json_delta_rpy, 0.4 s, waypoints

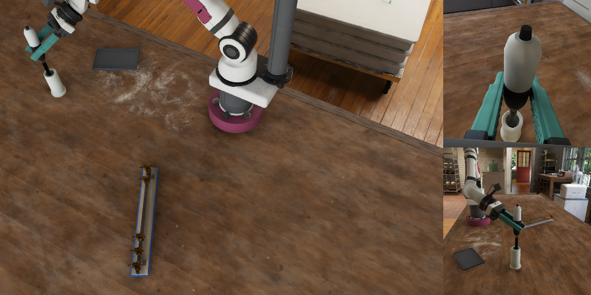R 219 -548 945, 78 -40 -48, -46 -89 0, 29. Camera 763 382 1848, -48 -27 -84, -49 87 -1

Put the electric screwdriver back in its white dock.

{"arm": {"position": {"x": -0.6, "y": 0.2, "z": -51.0}, "rotation": {"roll": 0.1, "pitch": 0.1, "yaw": -0.4}, "grip": 0.00}}
